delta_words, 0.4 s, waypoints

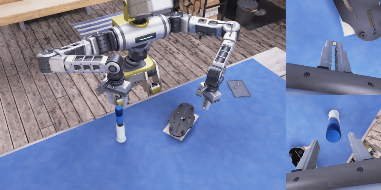R -108 840 866, 0 100 0, -90 0 44, 58. L 313 980 981, -5 100 -2, -46 0 89, 8. Base. Camera 1854, 0 68 74, 100 0 0

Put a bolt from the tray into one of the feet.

R right 0 L left 67 down 7 near 70 tipnear 5 cw 20 tipleft 16 close 8 B500500500
